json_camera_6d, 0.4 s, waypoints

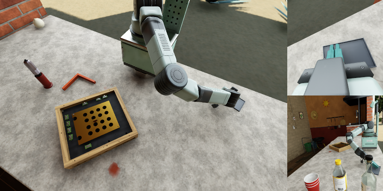R 524 -17 795, 55 -13 83, 69 63 -36, 6. Camera 644, 6 -54 -84
{"arm": {"position": [0.524, -0.017, 0.795], "rotation": [0.470, -0.769, -0.432, 0.691, 0.626, -0.361], "gripper": 0.006}}

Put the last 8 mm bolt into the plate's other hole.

{"arm": {"position": [0.524, -0.019, 0.791], "rotation": [0.470, -0.769, -0.433, 0.691, 0.626, -0.362], "gripper": 0.000}}
